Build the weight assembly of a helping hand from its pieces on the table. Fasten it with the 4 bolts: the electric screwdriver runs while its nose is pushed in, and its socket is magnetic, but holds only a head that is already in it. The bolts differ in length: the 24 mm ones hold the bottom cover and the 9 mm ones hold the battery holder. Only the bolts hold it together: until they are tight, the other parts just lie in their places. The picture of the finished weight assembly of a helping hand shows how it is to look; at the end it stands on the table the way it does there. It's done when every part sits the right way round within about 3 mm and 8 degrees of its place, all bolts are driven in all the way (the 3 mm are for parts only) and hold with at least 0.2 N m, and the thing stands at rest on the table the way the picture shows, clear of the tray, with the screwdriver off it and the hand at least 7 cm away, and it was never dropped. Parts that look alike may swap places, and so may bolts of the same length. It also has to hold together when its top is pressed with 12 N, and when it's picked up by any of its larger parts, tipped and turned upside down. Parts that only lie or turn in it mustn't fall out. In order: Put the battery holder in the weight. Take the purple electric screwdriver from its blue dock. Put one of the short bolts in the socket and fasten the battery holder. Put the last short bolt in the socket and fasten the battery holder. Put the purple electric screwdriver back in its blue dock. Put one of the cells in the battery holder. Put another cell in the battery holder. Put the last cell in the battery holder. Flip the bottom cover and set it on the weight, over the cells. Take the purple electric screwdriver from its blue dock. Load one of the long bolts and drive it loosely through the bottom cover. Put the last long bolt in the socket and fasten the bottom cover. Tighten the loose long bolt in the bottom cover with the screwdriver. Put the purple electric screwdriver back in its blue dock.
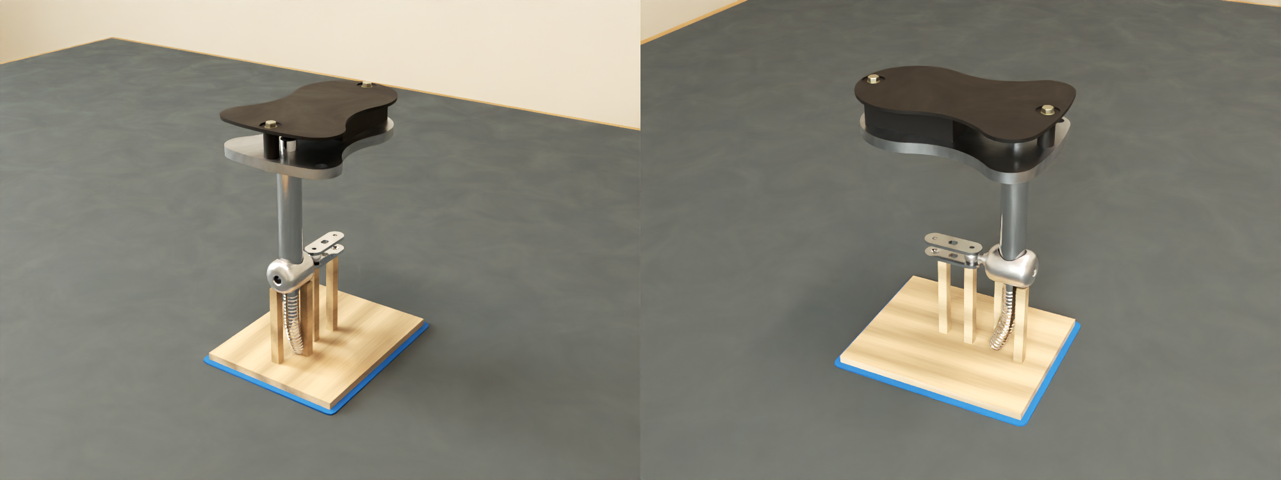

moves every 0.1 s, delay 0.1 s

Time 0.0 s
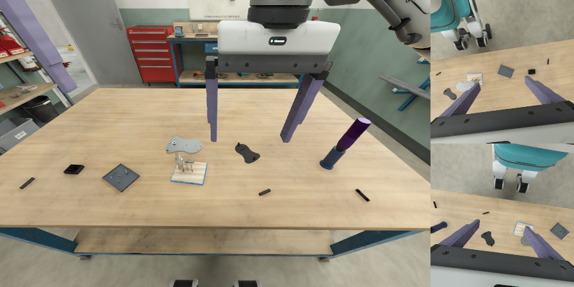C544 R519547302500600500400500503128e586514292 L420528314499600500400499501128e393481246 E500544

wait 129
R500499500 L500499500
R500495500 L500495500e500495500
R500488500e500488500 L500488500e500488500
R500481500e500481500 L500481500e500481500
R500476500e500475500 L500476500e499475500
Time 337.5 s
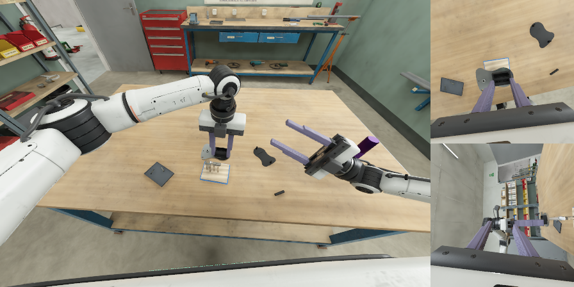C550 R548572321413473542465593486061e638541246 L508607328501600500598499481043e440544298 E496549

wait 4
L501500499500500500514
L501500499500500500507
hold
hold
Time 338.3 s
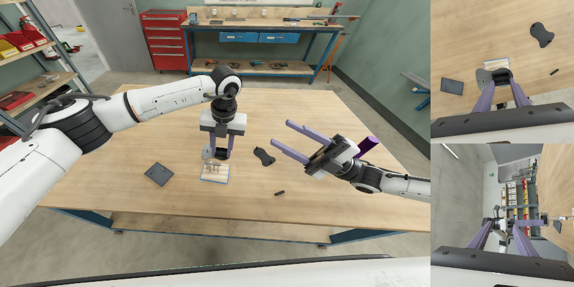C550 R548572321413473542465593486061e638541246 L508607328501600500598499482043e440544298 E496549

L501500500500500500496
hold
hold
L499498500
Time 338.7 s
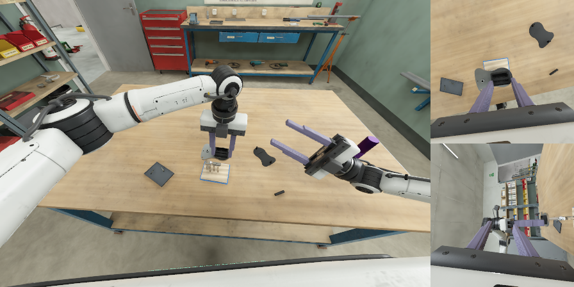C550 R548572321413473542465593486061e638541246 L509607328501600500598499481052e440544298 E496549

L499494500500500500496
L500490500
L500487500
L500487500500500500506
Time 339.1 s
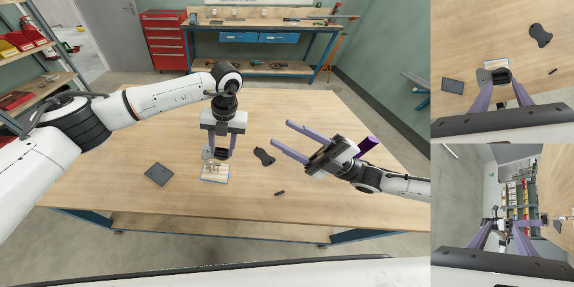C550 R548572321413473542465593486061e638541246 L509604328501600500598499481053e440543298 E496549

L500489500
L500493500
hold
hold
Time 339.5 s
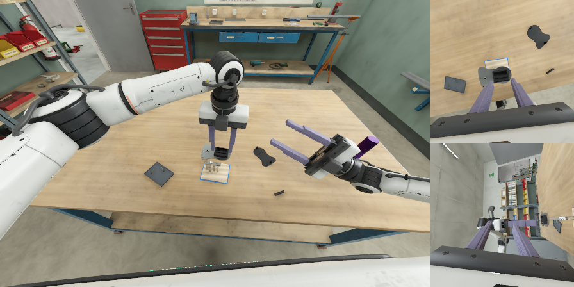C550 R548572321413473542465592486061e638541246 L509600328501600500598499481049e440541298 E496549

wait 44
E496501
E476503
E445507
E412510
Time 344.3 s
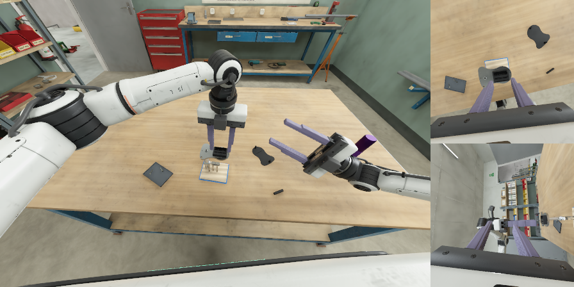C550 R546572323412473539465593485061e637541250 L506600328501600500599499484049e438541297 E495549

E390513
E386514
E400512
E430508
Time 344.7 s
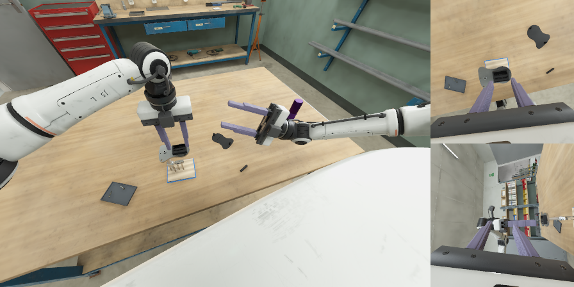C553 R504571333404473500474592472061e617540304 L465599321501600501597499526049e416540265 E470552

hold
hold
hold
hold
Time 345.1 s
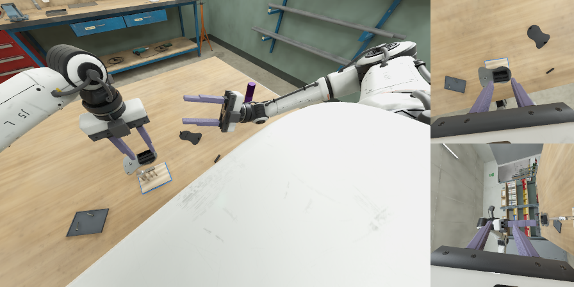C554 R479571331407473477481593467061e596540329 L445598311501600501588499548049e411539245 E457554

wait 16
R500500500500500500505
R501503500502500498500
R503508499505500495500
R505515498509500491500
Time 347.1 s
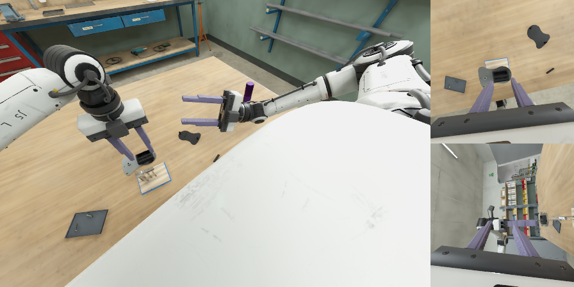C554 R479571331406474476483593468061e596540330 L444598310501600501587499548049e411539244 E456554

R508523497513501487496
R512532496518500482500
R515539496522499477500
R517541497524498476507
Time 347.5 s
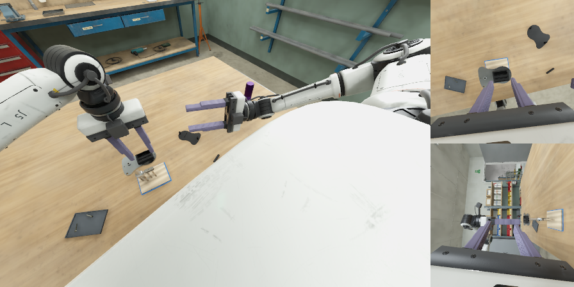C554 R483581329403498474502599487066e603537325 L444598310501600501587499548049e411539244 E456554

R518542497524496476500
R518540498522494476500
R518537499520493478500
R518535498518493479500e498493502
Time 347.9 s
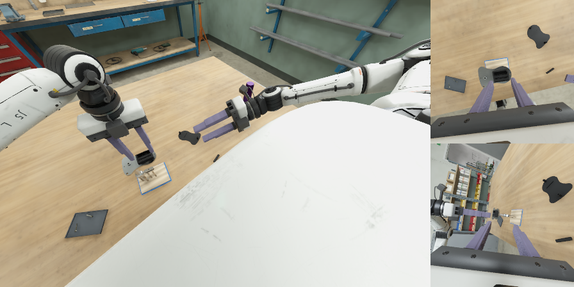C554 R490599328412542476537590522063e609534318 L444598310501600501587499548049e410539244 E456554

R518534497517491478500
R518534498517490478500
R521536498517489477500
R523537498517487474500e484514516
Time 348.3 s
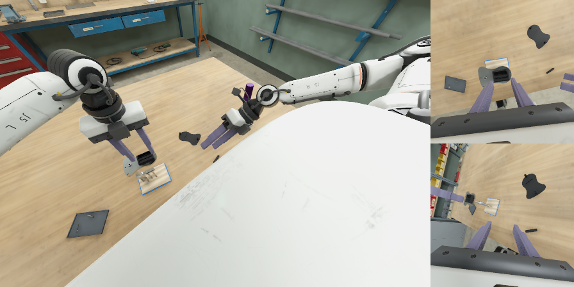C554 R498615327434572481557565549063e607534321 L444600310501600501587499548049e411540244 E456554

R525538500517485472500
R525538502515484472500e471526522
R522533501512485474500
R519528500510487478500
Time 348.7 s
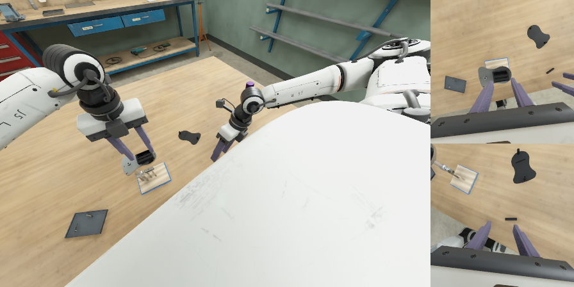C554 R508629327471595491562526574063e597540329 L444598310501600501587499548049e411539244 E456554

R514519501507490484500
R510513500504494489500
R506507500502497493500
R502502499
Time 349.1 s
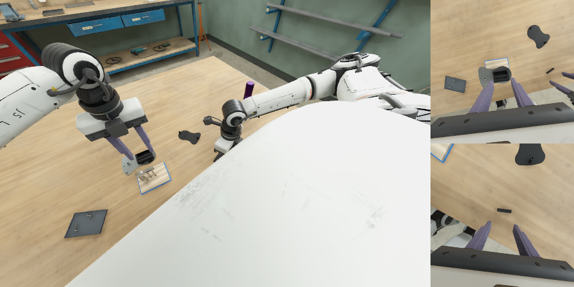C554 R515638327497600499553502585063e587548335 L444597310501600501587499548049e411539244 E456554

hold
hold
R500500500
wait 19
R500500500500500500496
R498500501
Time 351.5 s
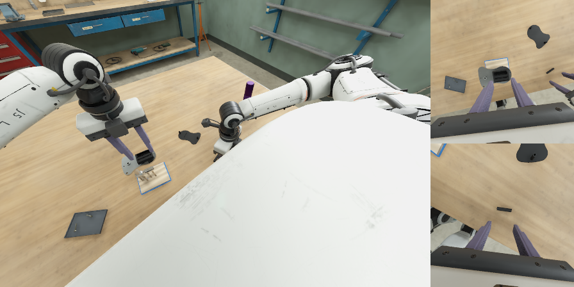C554 R515639327500600500553500585063e585548335 L444597310501600501587499548049e411539244 E456554

R495501503
R489501506
R483501509500499500496
R481503510
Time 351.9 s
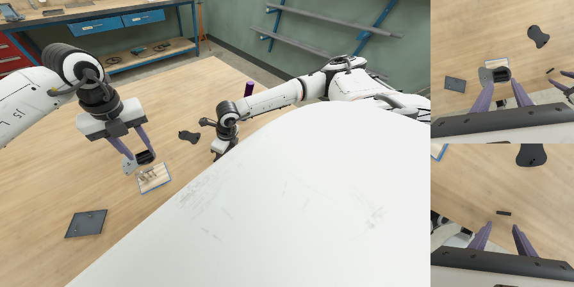C554 R512639329500600499552500585055e583549336 L444597310501600501587499548049e410539244 E456554

R483505509
R488507507
R493508504
R497507501
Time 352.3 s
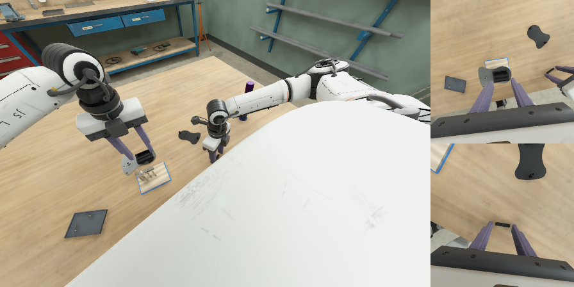C554 R505641332500600499552500585055e576552338 L444597310501600501587499548049e411539244 E456554

R500505501
hold
R500501500
R500500499501500501496
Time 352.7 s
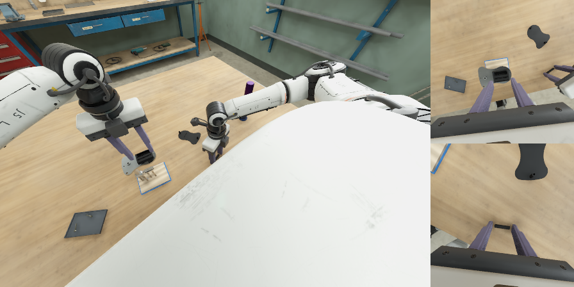C554 R505643333500600499552500585055e575553338 L444597310501600501587499548049e410539244 E456554

hold
R500500500500500500500
hold
hold
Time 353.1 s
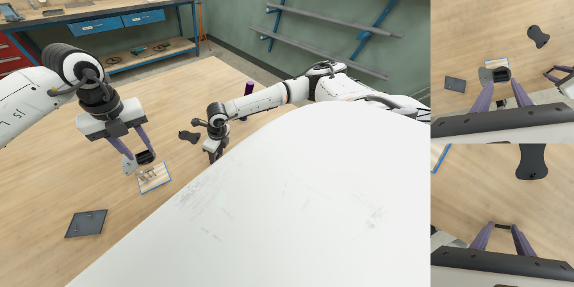C554 R505643333500600500552500585051e576553338 L444597310501600501587499548049e410539244 E456554

R500500500500500500496
hold
R500500500500500500496
hold
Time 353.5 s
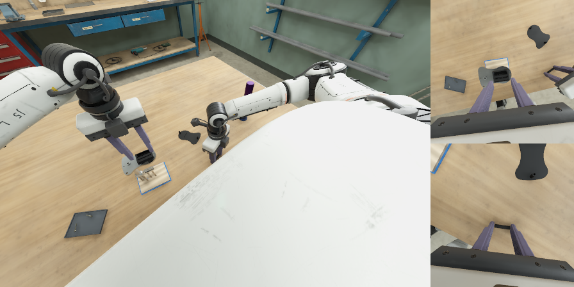C554 R505643333500600500552500585044e576553338 L444597310501600501587499548049e410539244 E456554

R500500500500500500496
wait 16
E506500
E526497
E558493
E590488
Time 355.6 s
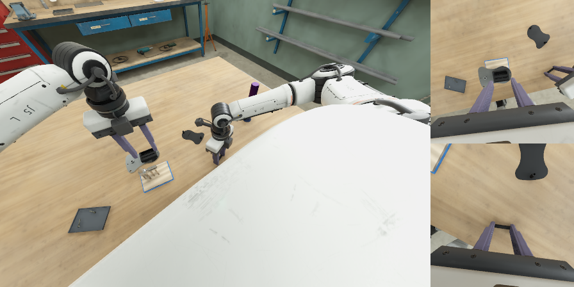C554 R511643332500600500557500582044e582554334 L449597313501600501590499543049e411539249 E460554

E611486
E615485
E599487
E567491
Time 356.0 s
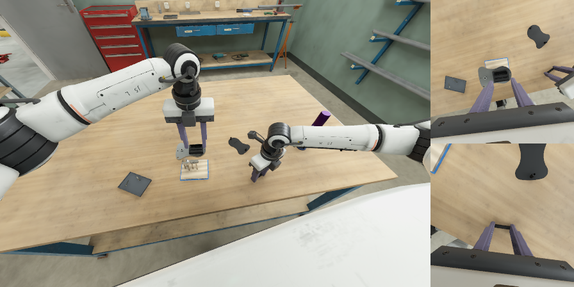C551 R555645317500600500588500548044e620555286 L492599328501600500600499499049e429540287 E486550

hold
hold
hold
hold
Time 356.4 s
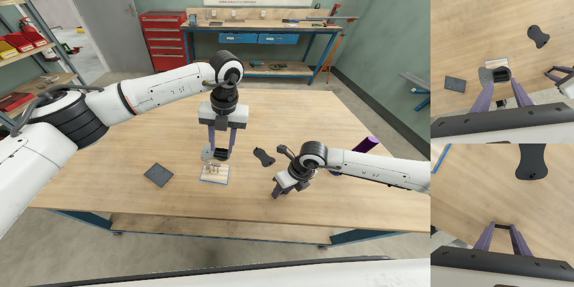C549 R570645306500600500595500533044e628555265 L508599328501600500598499482049e440540298 E496549

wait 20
R500499500 L499499499
R500497500 L495498498
R498494501 L490495496
R494488503500501500500 L482492493
R488483505500503500500 L475488490
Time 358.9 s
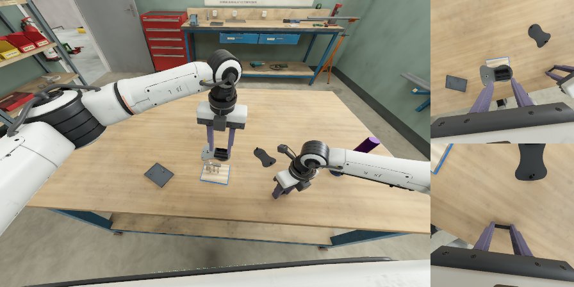C549 R569644306500600500595500532044e628555265 L506598327501600500598499481049e438540298 E496549

R482477508500505500500 L468484487
R476471510500506500500 L463482484e461484492
R472468511499507500500e483500522 L460481483
R470466514500508500500 L459481482e460485487
